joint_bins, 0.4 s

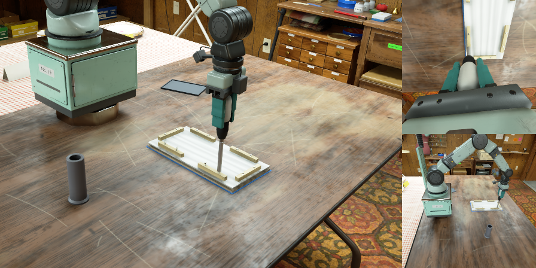R joints -5 47 -4 88 4 45 -8, 546 -12 174, 0 -1 -100, -12 99 -1, 35. Camera 1155 -823 655, -57 68 -46, 75 66 5

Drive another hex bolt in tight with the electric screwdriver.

128 128 128 128 128 128 128 67
